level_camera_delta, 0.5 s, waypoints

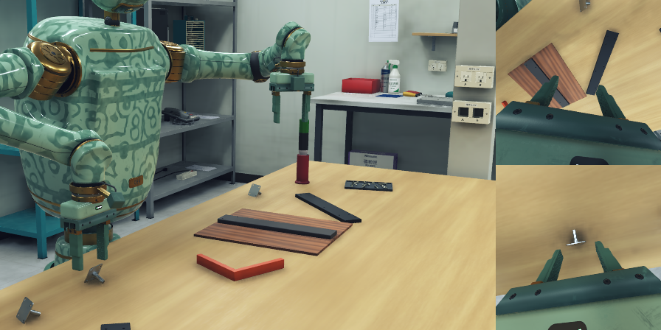R -301 455 1305, 0 100 0, -46 0 -89, 62. L 119 247 1867, 0 100 -1, 93 0 37, 72. Base. Camera 502, 0 20 98, 100 -2 0

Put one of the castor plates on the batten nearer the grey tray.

R500525500500500500500 L500500500500500500500 B500499500
